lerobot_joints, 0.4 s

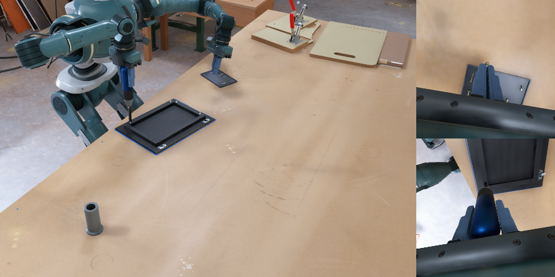R joints 130 65 -106 133 -64 95 -14, 302 -238 197, 0 -2 -100, 99 -17 0, 35. L joints 69 61 -69 111 -83 85 -66, 410 218 66, -7 -31 -95, -92 40 -7, 2. Torso joints 271. Base. Camera 1247 -1395 991, -39 72 -58, 88 48 2
{"right_j1.pos": 130.0, "right_j2.pos": 65.0, "right_j3.pos": -106.3, "right_j4.pos": 133.2, "right_j5.pos": -64.5, "right_j6.pos": 94.6, "right_j7.pos": -13.6, "right_grip.pos": 32, "left_j1.pos": 69.3, "left_j2.pos": 60.8, "left_j3.pos": -68.8, "left_j4.pos": 111.0, "left_j5.pos": -83.0, "left_j6.pos": 85.2, "left_j7.pos": -66.0, "left_grip.pos": 2, "t1.pos": 270.7, "forward.pos": 0.0, "left.pos": 0.0, "turn_left.pos": 0.0}

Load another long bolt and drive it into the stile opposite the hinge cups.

{"right_j1.pos": 129.7, "right_j2.pos": 65.3, "right_j3.pos": -106.5, "right_j4.pos": 133.5, "right_j5.pos": -64.9, "right_j6.pos": 94.3, "right_j7.pos": -13.6, "right_grip.pos": 0, "left_j1.pos": 64.8, "left_j2.pos": 60.7, "left_j3.pos": -64.5, "left_j4.pos": 108.5, "left_j5.pos": -71.7, "left_j6.pos": 76.6, "left_j7.pos": -65.5, "left_grip.pos": 0, "t1.pos": 270.2, "forward.pos": 0.0, "left.pos": -0.1, "turn_left.pos": 0.0}
